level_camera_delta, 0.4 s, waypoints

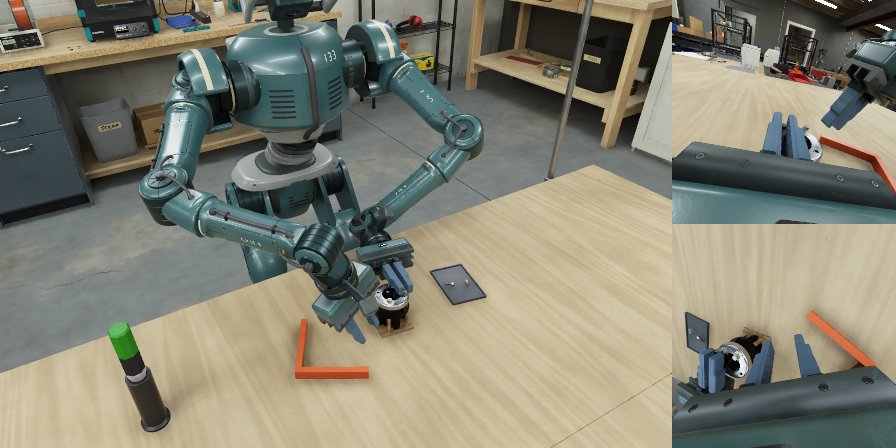R 22 640 617, 33 94 11, -63 30 -71, 30. L 99 629 710, 30 0 -95, -95 0 -30, 8. Base. Camera 721, -3 56 83, 100 5 0

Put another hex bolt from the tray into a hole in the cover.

R500500500 L500490500500500500515
